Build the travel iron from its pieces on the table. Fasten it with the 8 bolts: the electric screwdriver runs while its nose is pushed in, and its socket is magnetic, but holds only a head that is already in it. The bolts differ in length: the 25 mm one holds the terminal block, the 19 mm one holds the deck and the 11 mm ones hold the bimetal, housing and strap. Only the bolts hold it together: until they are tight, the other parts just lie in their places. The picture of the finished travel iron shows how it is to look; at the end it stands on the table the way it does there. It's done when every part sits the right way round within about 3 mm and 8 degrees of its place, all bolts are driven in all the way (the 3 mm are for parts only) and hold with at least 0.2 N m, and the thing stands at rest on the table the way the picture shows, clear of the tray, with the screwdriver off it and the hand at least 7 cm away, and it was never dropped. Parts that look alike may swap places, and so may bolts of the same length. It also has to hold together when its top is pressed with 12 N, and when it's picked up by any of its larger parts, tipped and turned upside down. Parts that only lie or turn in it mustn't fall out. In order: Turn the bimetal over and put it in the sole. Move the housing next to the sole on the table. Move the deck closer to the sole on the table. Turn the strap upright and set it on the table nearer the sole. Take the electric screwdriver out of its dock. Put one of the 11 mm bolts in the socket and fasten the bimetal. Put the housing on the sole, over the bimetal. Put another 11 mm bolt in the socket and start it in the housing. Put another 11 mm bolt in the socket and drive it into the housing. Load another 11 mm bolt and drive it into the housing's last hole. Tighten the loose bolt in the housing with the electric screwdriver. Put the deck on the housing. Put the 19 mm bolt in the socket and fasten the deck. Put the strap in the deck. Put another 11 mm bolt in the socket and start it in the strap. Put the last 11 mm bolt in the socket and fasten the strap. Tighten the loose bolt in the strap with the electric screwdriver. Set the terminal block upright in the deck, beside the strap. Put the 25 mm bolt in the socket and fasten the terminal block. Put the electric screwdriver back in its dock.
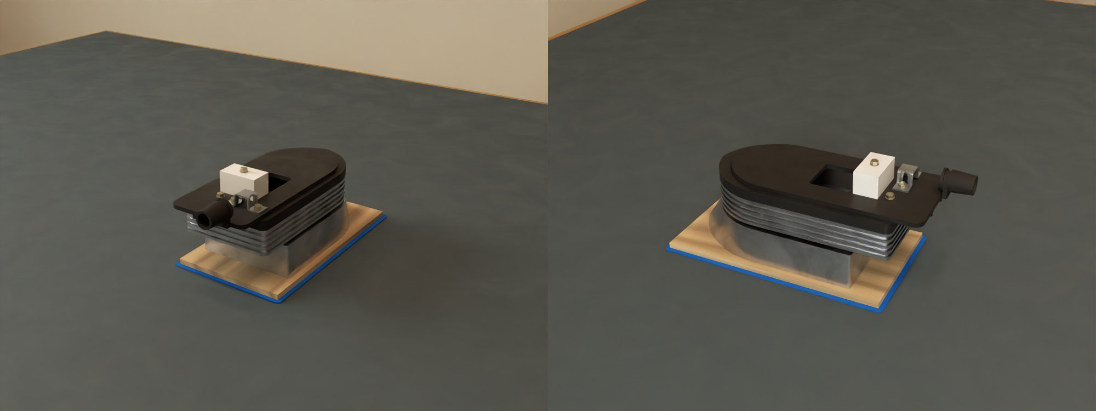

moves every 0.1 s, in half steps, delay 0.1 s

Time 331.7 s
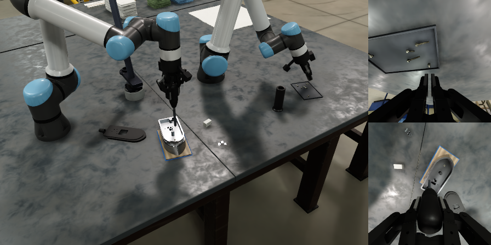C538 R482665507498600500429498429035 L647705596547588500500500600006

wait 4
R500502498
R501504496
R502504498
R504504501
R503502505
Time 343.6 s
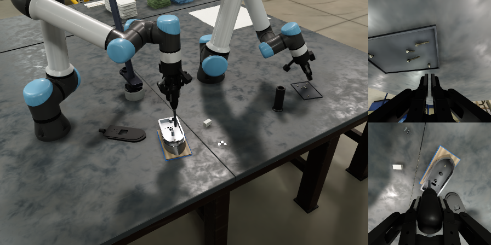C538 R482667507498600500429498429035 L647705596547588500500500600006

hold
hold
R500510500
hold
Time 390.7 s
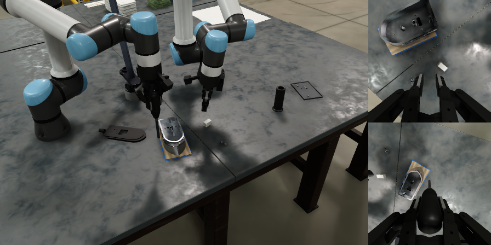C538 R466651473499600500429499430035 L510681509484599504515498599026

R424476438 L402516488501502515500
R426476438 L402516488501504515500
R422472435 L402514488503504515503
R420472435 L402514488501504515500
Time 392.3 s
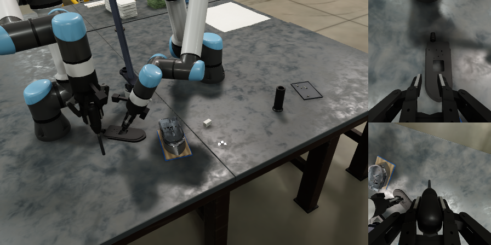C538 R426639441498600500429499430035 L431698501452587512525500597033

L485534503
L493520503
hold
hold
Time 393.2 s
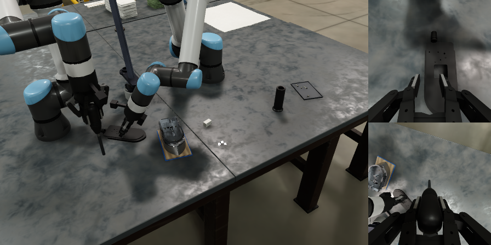C538 R426639441498600500429499430035 L428704502451586512525500597040

hold
hold
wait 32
L500502500
L492510500
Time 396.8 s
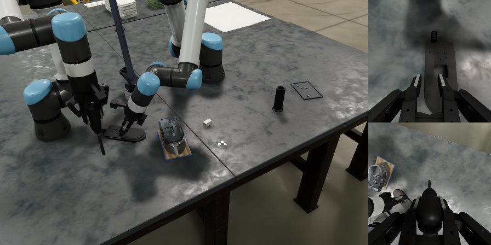C538 R426639441498600500429499430035 L428704502451586512524500597034

L485520503
L485520503498502500500
L489516504
L491514502
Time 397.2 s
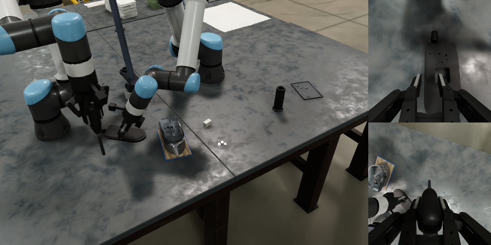C538 R426639441498600500429499430035 L425708502451586512525501597034

L491516502
L496510501
hold
hold
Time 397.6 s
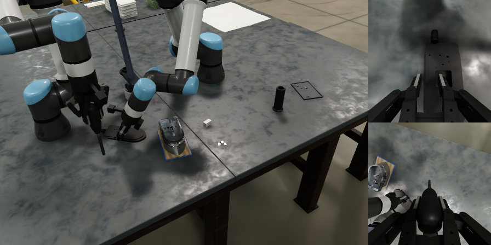C538 R426639441498600500429499430035 L424710503451586512525501597034

L500500500500500500466
hold
hold
hold
L498500500
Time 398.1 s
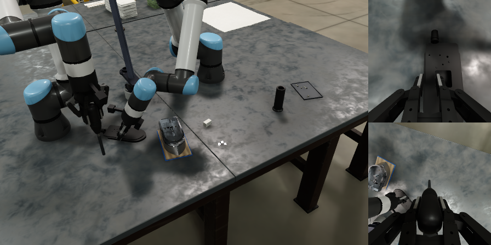C538 R426639441498600500429499430035 L424710503451586512525501597024

hold
hold
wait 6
L500490500
L502472500
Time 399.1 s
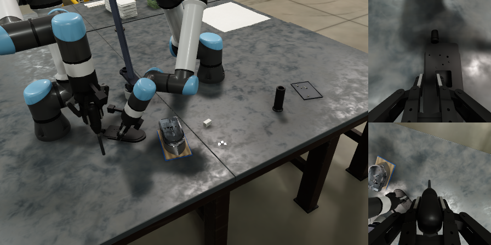C538 R426639441498600500429499430035 L424710503451587512525501597024

L504452501
L506442501500504498500
L517440496499516496500
L533448489497532493500
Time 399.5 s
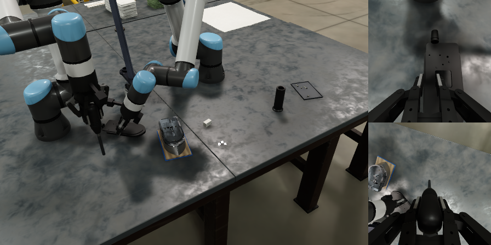C538 R426639441498600500429499430035 L424701503452587512526501596024

L546456486497546493500
L551462485499554494500
L553462485499556494500
L553460485501556494500
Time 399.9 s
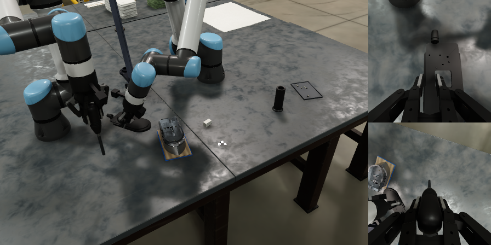C538 R426639441498600500429499430035 L433691500461589523555502584024

L553460485503558497500
L553460485506558499500
L550466487508554500500
L548474488510550502500
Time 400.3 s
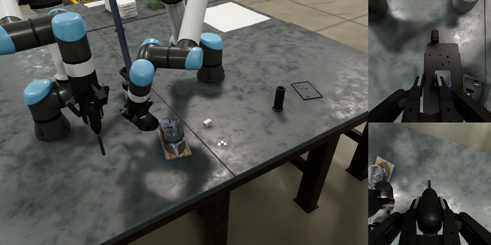C538 R426639441498600500429499430035 L445682497475589537584501554024

L537496492510540502500
L521528497506524501500
L510544500504512501500
L506542501
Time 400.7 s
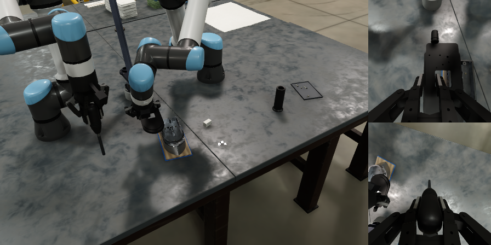C538 R426639441498600500429499430035 L453681495485587547596501528024

L502530500
hold
L500502500
hold
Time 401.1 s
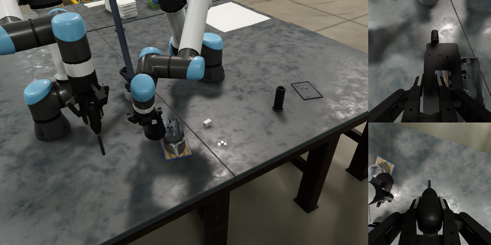C538 R426639441498600500429499430035 L453688495486586549596501526024

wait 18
L502500500
L516502503
L533504509
L550506513
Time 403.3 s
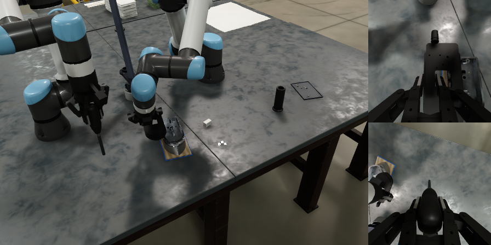C538 R426639441498600500429499430035 L455688496486586549596500526024

L560510515
L558510515
L548510513
L531514507
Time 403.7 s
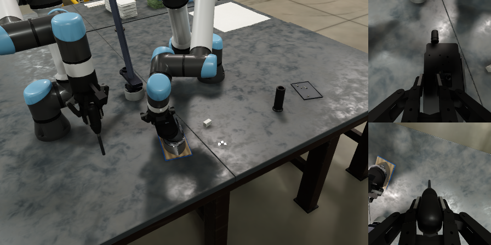C538 R426639441498600500429499430035 L466690499486586549596501527024

L512520503
L504516501
hold
L500498500
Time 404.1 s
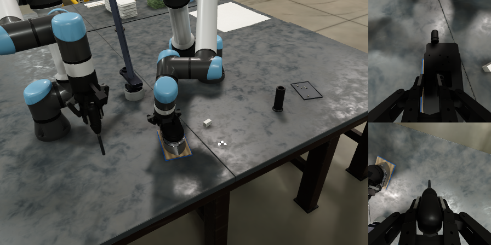C538 R426639441498600500429499430035 L471694500486586549596501526024

hold
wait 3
L500502500
L498504500
L498504500
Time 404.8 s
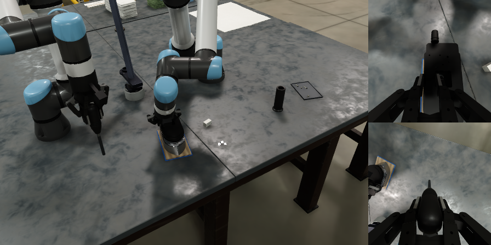C538 R426639441498600500429499430035 L471694500486586548596501526024

L498504498
L498506498
L500506500
L500498500
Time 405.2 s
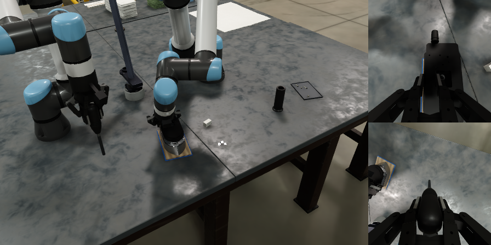C538 R426639441498600500429499430035 L470695500486586549596500527024

L500498500
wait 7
L500500500
L500502498
L502504498
L502502500
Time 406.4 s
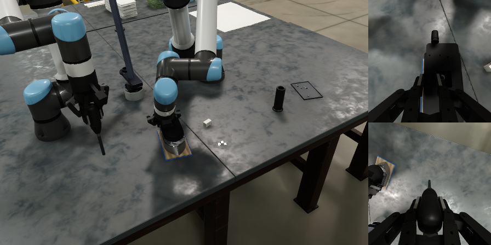C538 R426639441498600500429499430035 L470695500486586549596500527024

hold
L500502502
hold
L498502502
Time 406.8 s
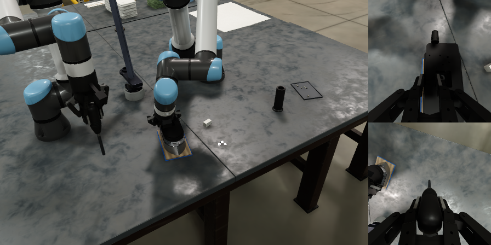C538 R426639441498600500429499430035 L470695500486586549596501526024

L498502500
L498502498
hold
L500502498
hold
L500502500
hold
hold
L498500500
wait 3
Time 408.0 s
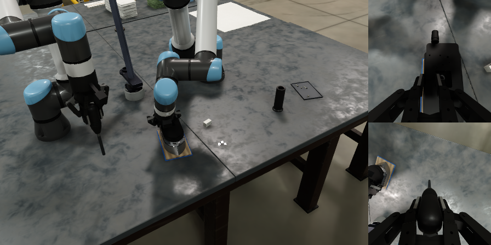C538 R426639441498600500429499430035 L470695500486586549596500527024

hold
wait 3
L498502500
L498502500500500502515
L498502500500500502507
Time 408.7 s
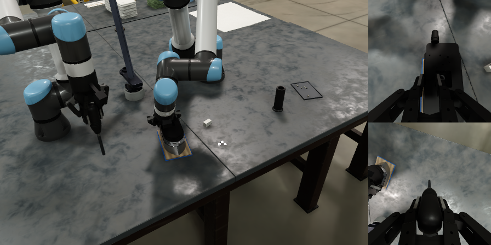C538 R426639441498600500429499430035 L470695500486586549596500527024

hold
hold
hold
hold
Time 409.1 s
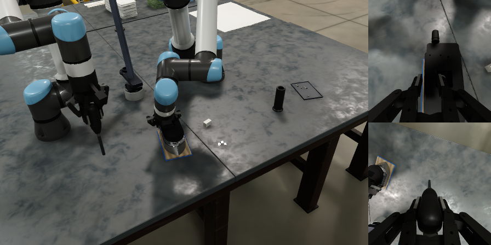C538 R426639441498600500429499430035 L470696500485586549596501527031

L500498498
L501488494
L504478493
L506472493
L503474495
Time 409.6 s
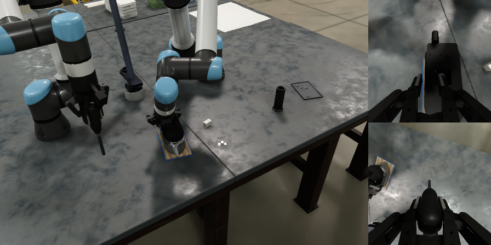C538 R426639441498600500429499430035 L471693499485586548596501527031

L501476494
L501480494
L501488496
L500496498
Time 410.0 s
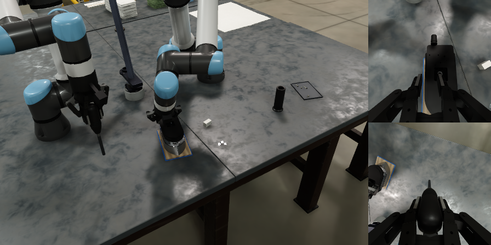C538 R426639441498600500429499430035 L471688497485586548596501527031

hold
hold
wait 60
R502498502 L500498500
R512498511500506500500 L500482500
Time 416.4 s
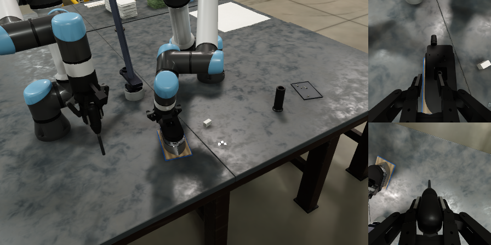C538 R426639441498600500429499430035 L471687497485586549596501527031

R527496525500516500500 L503464503498500498500
R547490539500524500500 L524462513500490492500
R561486548500528500500 L547474527499476485500
R569484556500534500500 L569490540498466481500
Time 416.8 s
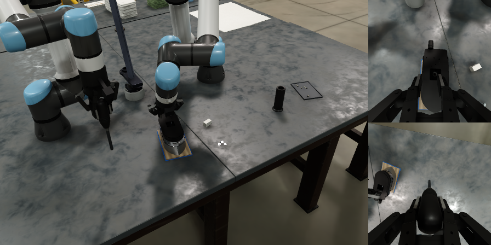C538 R435638449498600500418498442035 L477680500486587547594496535031

R576484562500538498500 L582502547499460479500
R580484563500538498500 L585512550499458477500
R581486561500538498500 L585514550499458477500
R579484559500538498500 L583512549497458477500
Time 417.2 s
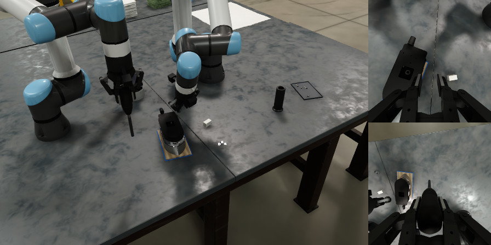C538 R450635461498600500406498465035 L493682510487590542579484559031

R577484558500538498500 L581512551497458477500
R577484560502538498500 L582510553497458477500
R578486565502538498500 L586508554499456477500
R578488563500538498500 L586506554499456479500
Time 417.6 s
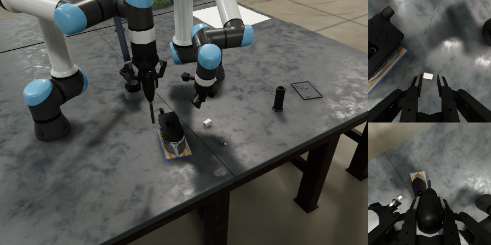C538 R468632474498600500400498494035 L511684522489592537551474582031

R575490560500538500500 L585506552496458481500
R576490564500538500500 L584506554496456481500
R577488566500538498500 L584506554499456479500
R576486562500538498500 L585506552498456481500
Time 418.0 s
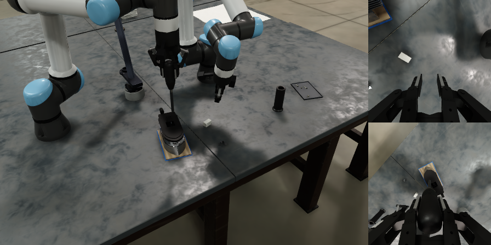C538 R485630489498600500403498523035 L530686534490594531517471594031

R573488559502538498500 L587508552496456483500
R566492554502534498500 L587508550496454483500
R557494550500530500500 L587506552498454483500
R543494536500522500500 L583508549498456483500
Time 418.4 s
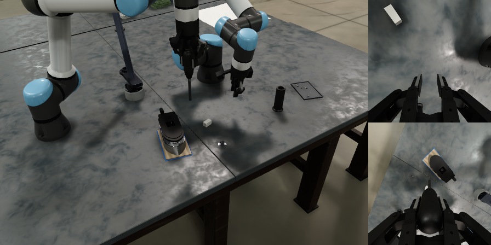C538 R501628503498600500414499551035 L551688547491597524475474593031

R533492526500516498500 L585510550498454483500
R518494512 L585512550495454485500
R505496503500502500500 L588514548495454487500
L590512549497454487500
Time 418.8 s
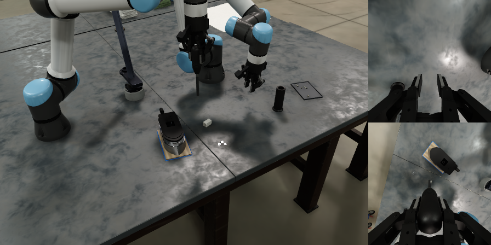C538 R506627506499600500418499557035 L567690557494598519446480582031

L591510549497454487500
L590506549494454488500
R502498500 L589504551494452488500
L588504548496452489500
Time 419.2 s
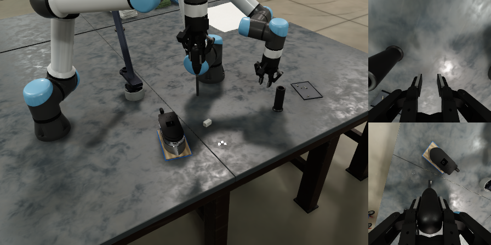C538 R506627506499600500418499557035 L589692569495599513416489554031

R500498500 L589508551496452491500
L583508549494454490500
L581508549494454490469
L581508549495454493500
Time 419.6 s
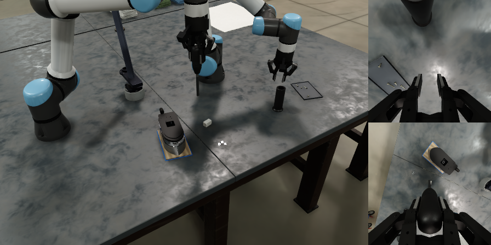C538 R506627506499600500418499557035 L605694579497600507403495524031

L583510549495452495500
L583510549493454494500
L584512547493456494508
L567526538495466495500
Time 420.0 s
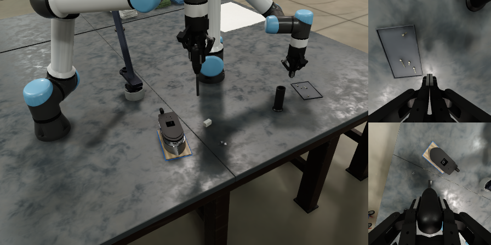C538 R506627506499600500418499557035 L625696591499600501401499485007

L544542524497476497500
L522544511498488498500
L509538504
L502522500
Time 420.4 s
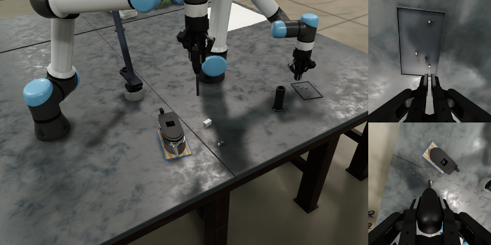C538 R506627506499600500418499557035 L631704595499600499404499473006

hold
hold
hold
hold
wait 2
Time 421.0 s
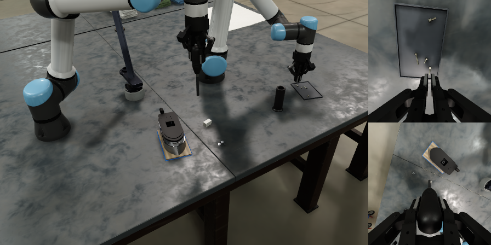C538 R506627506499600500418499557035 L631706595500600500404500474006

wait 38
L500502500
L500510502500506500500
L500518502500510500500
L500518502500508500500
L500514502500506500500
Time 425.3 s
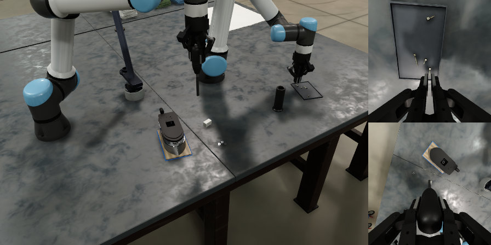C538 R506627506499600500418499557035 L631708595500600500402500478006

L500512500
L500512500
L501506496
L501502494
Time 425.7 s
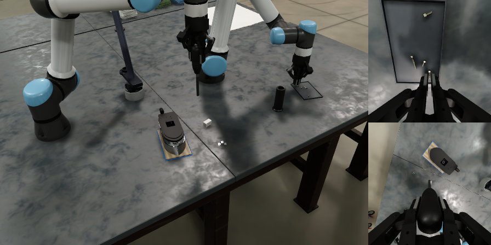C538 R506627506499600500418499557035 L631711595500600500402500480006

L502500492
hold
L500504498
hold
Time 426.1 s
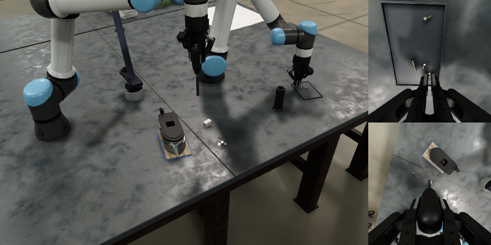C538 R506627506499600500418499557035 L631711594500600500402500480006

L500504500
L500504500500500500495
hold
hold
hold
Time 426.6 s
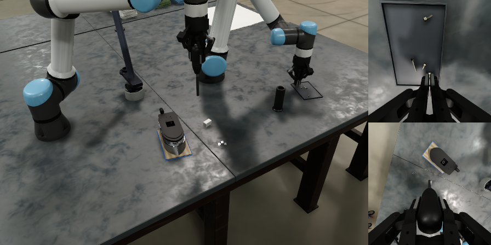C538 R506627506499600500418499557035 L631711594500600500402500480002

hold
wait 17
L498498500
L498480500
L500456500
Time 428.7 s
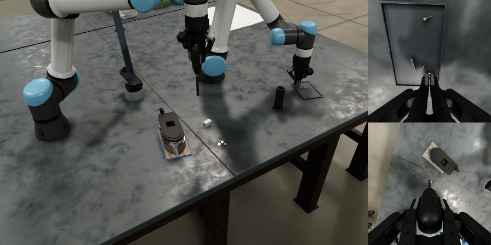C538 R506627506499600500418499557035 L631710594500600500402500480002

L495436495500502502500
L483424486500508508500
L469414475501514513500
L456414466500520518500
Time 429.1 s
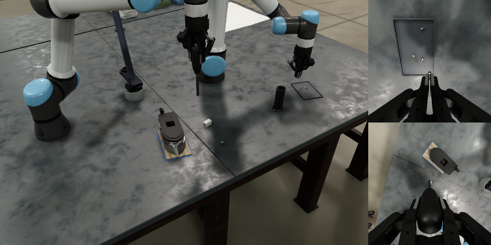C538 R506627506499600500418499557035 L629696592498600500401498484002

L443416461499526522500
L434426457498528526500
L429442451497532530500
L424462446495536532500
